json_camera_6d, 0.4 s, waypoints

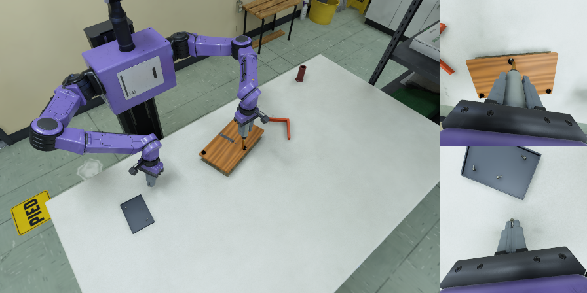R -296 156 1189, -12 77 62, -90 -36 26, 3. L 108 -69 1192, 0 61 79, -79 48 -37, 32. Base. Camera 1088, 0 -61 -79
{"right": {"position": [-0.296, 0.156, 1.189], "rotation": [-0.424, 0.528, -0.736, -0.897, -0.355, 0.262], "gripper": 0.003}, "left": {"position": [0.108, -0.069, 1.192], "rotation": [0.608, 0.628, -0.486, -0.794, 0.483, -0.368], "gripper": 0.032}, "base": [0.000, 0.000, 0.000]}

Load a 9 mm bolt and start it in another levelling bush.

{"right": {"position": [-0.303, 0.134, 1.190], "rotation": [-0.800, -0.061, -0.597, -0.362, -0.744, 0.561], "gripper": 0.006}, "left": {"position": [0.108, -0.067, 1.194], "rotation": [0.608, 0.627, -0.487, -0.794, 0.482, -0.370], "gripper": 0.000}, "base": [0.000, 0.000, 0.000]}
